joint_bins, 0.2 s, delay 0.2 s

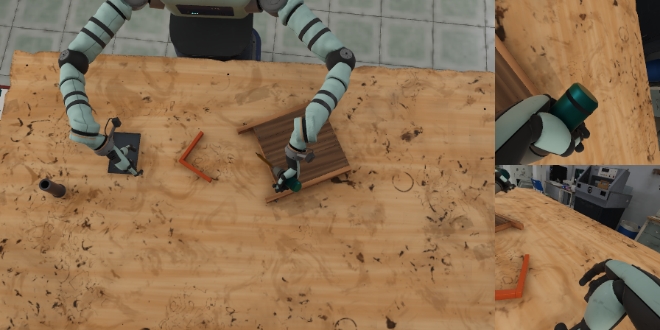R joints 87 58 -38 72 121 -86 41, 690 -184 117, -26 42 -87, 92 38 -9, 40, tips 13 3 98, 12 76 98, 5 36 62. L joints 88 69 -47 80 -119 65 -44, 774 256 173, 72 -68 -16, -20 -42 89, 0, tips 12 -45 98, 18 -39 102, 4 -30 97. Torso joints 83. Base. Camera 1037 172 1466, -25 -1 -97, -4 100 1

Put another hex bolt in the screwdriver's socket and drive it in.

136 128 118 140 118 133 174 128 128 128 128 128 128 128 128 128 128 145 104 115 122 106 151 165 0 128 128 128 128 128 128 128 128 128 128 128 128 128
